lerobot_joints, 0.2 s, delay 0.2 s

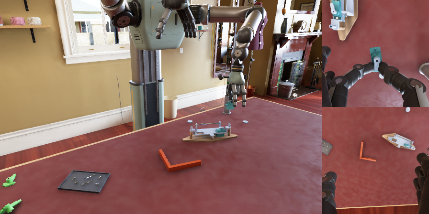R joints 136 36 -109 114 -84 36 74, 453 -173 1240, 0 0 -100, 0 100 0, 126, tips 0 -75 145, 23 74 147, 0 74 147, -23 74 147. L joints 89 43 -112 111 -64 -6 131, 462 180 910, 1 -10 -99, -90 43 -5, 2, tips 0 13 145, 23 -78 145, 0 -8 145, -23 -77 145. Torso joints 821. Base. Camera 1123 -669 1256, -79 50 -35, 54 84 -2
{"right_j1.pos": 135.6, "right_j2.pos": 36.2, "right_j3.pos": -109.0, "right_j4.pos": 114.4, "right_j5.pos": -84.1, "right_j6.pos": 36.5, "right_j7.pos": 73.9, "right_grip.pos": 100, "right_thumb_x.pos": 0.0, "right_thumb_y.pos": -75.3, "right_thumb_z.pos": 145.1, "right_index_x.pos": 23.0, "right_index_y.pos": 73.7, "right_index_z.pos": 146.7, "right_middle_x.pos": 0.0, "right_middle_y.pos": 73.7, "right_middle_z.pos": 146.7, "right_ring_x.pos": -23.0, "right_ring_y.pos": 73.7, "right_ring_z.pos": 146.7, "left_j1.pos": 89.4, "left_j2.pos": 42.6, "left_j3.pos": -111.5, "left_j4.pos": 111.0, "left_j5.pos": -63.9, "left_j6.pos": -6.4, "left_j7.pos": 130.8, "left_grip.pos": 2, "left_thumb_x.pos": 0.0, "left_thumb_y.pos": 12.5, "left_thumb_z.pos": 144.7, "left_index_x.pos": 23.0, "left_index_y.pos": -77.8, "left_index_z.pos": 145.0, "left_middle_x.pos": 0.0, "left_middle_y.pos": -7.5, "left_middle_z.pos": 144.6, "left_ring_x.pos": -23.0, "left_ring_y.pos": -77.4, "left_ring_z.pos": 144.8, "t1.pos": 821.3, "forward.pos": 0.0, "left.pos": 0.0, "turn_left.pos": 0.0}

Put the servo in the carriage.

{"right_j1.pos": 134.9, "right_j2.pos": 36.5, "right_j3.pos": -109.2, "right_j4.pos": 115.2, "right_j5.pos": -83.4, "right_j6.pos": 35.6, "right_j7.pos": 74.6, "right_grip.pos": 100, "right_thumb_x.pos": 0.0, "right_thumb_y.pos": -75.3, "right_thumb_z.pos": 145.1, "right_index_x.pos": 23.0, "right_index_y.pos": 73.6, "right_index_z.pos": 146.7, "right_middle_x.pos": 0.0, "right_middle_y.pos": 73.6, "right_middle_z.pos": 146.8, "right_ring_x.pos": -23.0, "right_ring_y.pos": 73.6, "right_ring_z.pos": 146.8, "left_j1.pos": 86.1, "left_j2.pos": 30.6, "left_j3.pos": -109.0, "left_j4.pos": 106.5, "left_j5.pos": -63.0, "left_j6.pos": -8.8, "left_j7.pos": 134.1, "left_grip.pos": 0, "left_thumb_x.pos": 0.0, "left_thumb_y.pos": 6.3, "left_thumb_z.pos": 142.1, "left_index_x.pos": 23.0, "left_index_y.pos": -78.6, "left_index_z.pos": 145.1, "left_middle_x.pos": 0.0, "left_middle_y.pos": 2.3, "left_middle_z.pos": 140.4, "left_ring_x.pos": -23.0, "left_ring_y.pos": -77.4, "left_ring_z.pos": 144.7, "t1.pos": 828.8, "forward.pos": 0.0, "left.pos": 0.0, "turn_left.pos": 0.0}
